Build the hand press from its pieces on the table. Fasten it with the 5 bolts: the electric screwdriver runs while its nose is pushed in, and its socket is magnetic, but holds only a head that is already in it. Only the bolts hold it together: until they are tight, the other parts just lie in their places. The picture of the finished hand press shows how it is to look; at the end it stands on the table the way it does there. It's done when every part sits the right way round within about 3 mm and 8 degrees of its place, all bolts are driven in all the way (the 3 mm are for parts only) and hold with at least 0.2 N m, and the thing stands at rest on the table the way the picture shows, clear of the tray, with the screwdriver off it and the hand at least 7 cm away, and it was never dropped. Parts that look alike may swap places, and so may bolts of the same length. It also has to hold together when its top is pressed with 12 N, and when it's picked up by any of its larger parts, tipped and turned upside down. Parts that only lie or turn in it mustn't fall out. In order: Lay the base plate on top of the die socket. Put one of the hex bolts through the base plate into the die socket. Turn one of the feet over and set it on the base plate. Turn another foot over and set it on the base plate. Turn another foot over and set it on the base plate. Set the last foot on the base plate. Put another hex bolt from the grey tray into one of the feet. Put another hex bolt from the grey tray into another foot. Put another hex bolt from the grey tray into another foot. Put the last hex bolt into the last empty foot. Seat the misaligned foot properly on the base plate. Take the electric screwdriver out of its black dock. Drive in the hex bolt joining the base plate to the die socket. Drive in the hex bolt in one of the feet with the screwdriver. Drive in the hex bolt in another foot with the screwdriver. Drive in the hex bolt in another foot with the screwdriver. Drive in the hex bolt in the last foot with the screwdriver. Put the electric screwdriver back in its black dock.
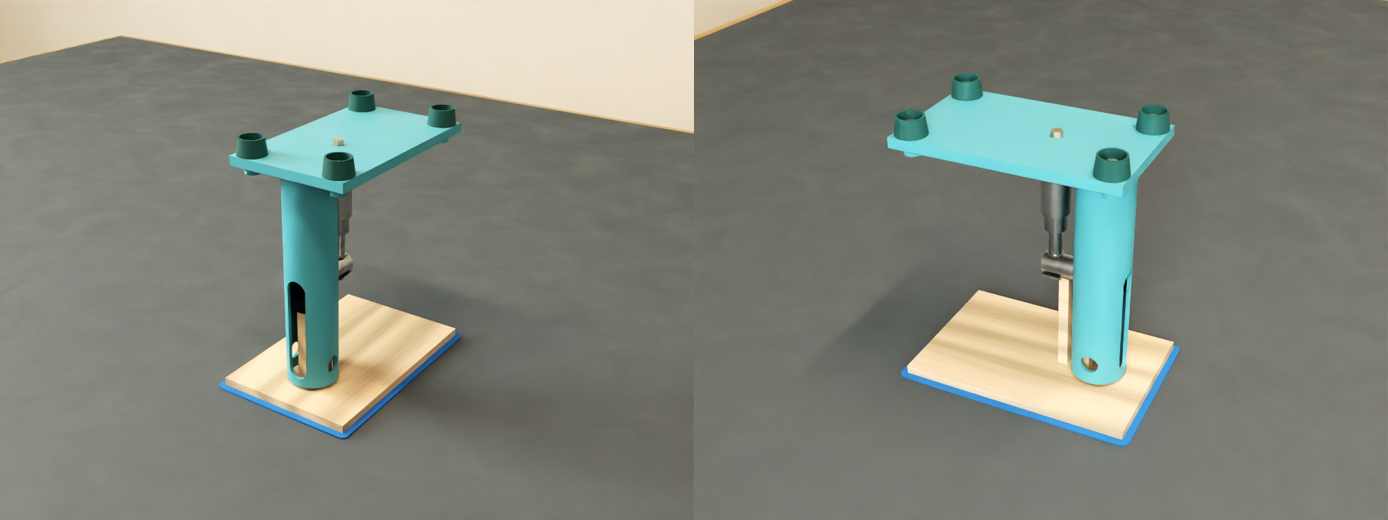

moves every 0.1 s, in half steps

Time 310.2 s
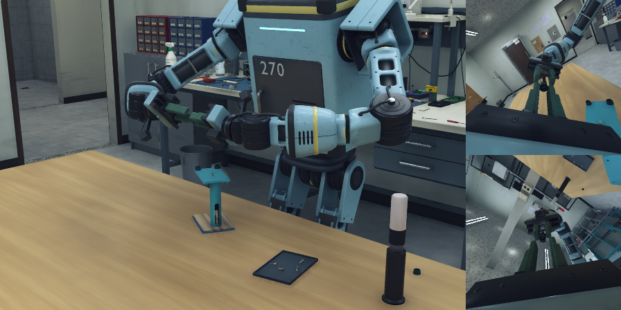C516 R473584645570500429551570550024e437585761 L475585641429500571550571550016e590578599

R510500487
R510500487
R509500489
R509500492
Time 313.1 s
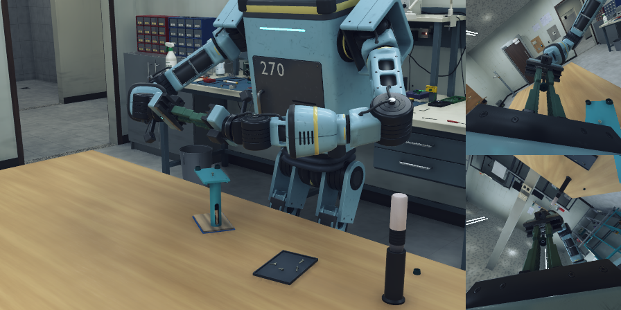C516 R476584641570500429551570550014e438586758 L475585641430500571550571550016e591578599

L499498502502500501508
hold
hold
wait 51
R500500500 L500500500
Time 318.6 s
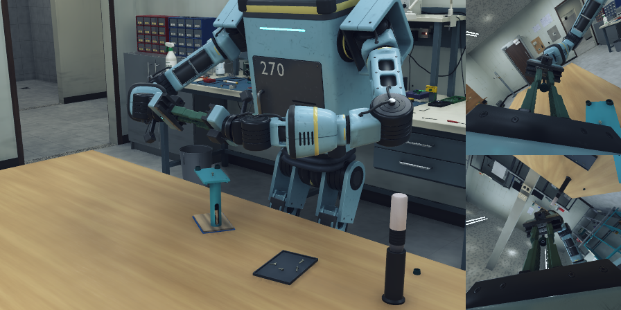C516 R476584641570500429550570550014e438586758 L475585641430499571550570550024e591578599

R491500508 L506500492
R480500520 L519500479
R476506527505498506500 L536502462495498496500
R479514527513496515500 L552504452492498491500
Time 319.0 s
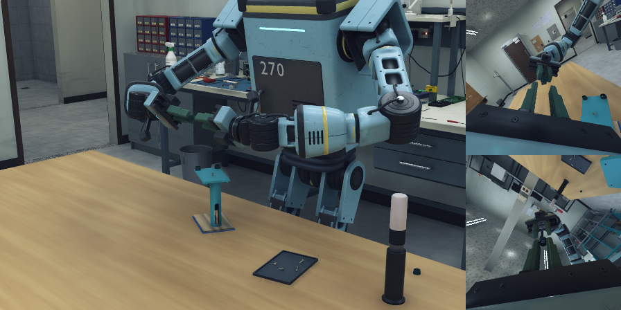C516 R472585646571505430548571552014e437585761 L481585635429502570551571549024e595577598

R496522515523494523500 L563512445480496480500
R512532501530492530500 L569524447469492468500e566412473
R521536496533492536500 L567528453464492462500
R521538496535492540500e470422457 L563528460463492459500
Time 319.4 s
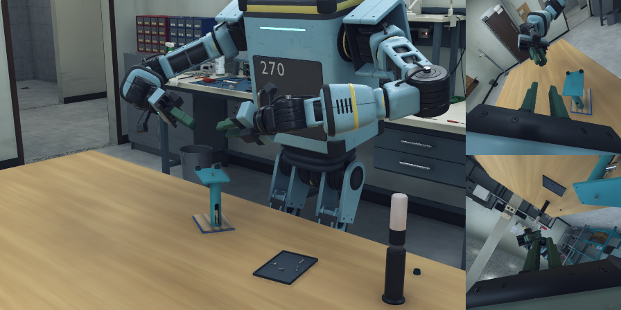C516 R475592646570536438528566570014e431573758 L495590624430534563565566537024e608561593

R519538495538490542500 L560530465465492458500
R516534495537490544500 L557526465465490458500
R515534494536490545500 L558526467465490458500
R514532495534492544500 L559526470466492456500
